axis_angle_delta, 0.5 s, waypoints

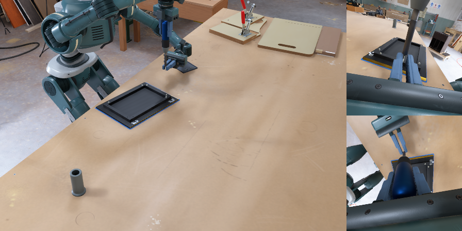R 420 63 271, 0 -1 -100, 99 -17 1, 35. L 420 71 90, 0 -100 -3, -100 0 0, 9. Base. Camera 1247 -1395 991, -39 72 -58, 88 48 2

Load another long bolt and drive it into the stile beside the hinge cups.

right position: 0.0 -0.2 0.5; rotation: 0.88 0.45 -0.14 1.0; gripper: 0.0
left position: 0.7 2.3 0.2; rotation: 0.47 0.20 0.86 2.9; gripper: 0.9
base: 0.0 0.0 0.0
